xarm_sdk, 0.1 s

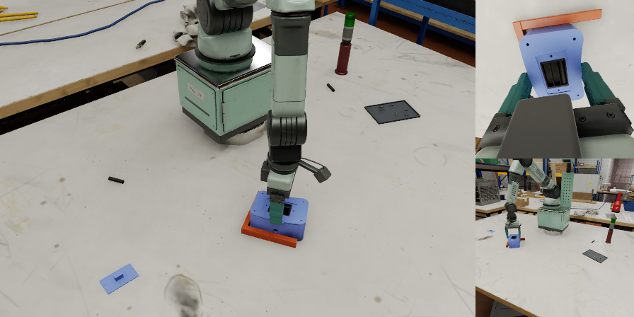R 382 -167 71, 0 1 -100, -58 82 1, 81. Camera 875 -688 816, -59 48 -65, 63 78 0
arm.set_servo_cartesian([381.7, -167.3, 70.8, 179.7, 0.3, -144.8])
arm.set_gripper_position(729)

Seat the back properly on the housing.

arm.set_servo_cartesian([381.7, -167.5, 71.0, 179.7, 0.3, -144.8])
arm.set_gripper_position(850)
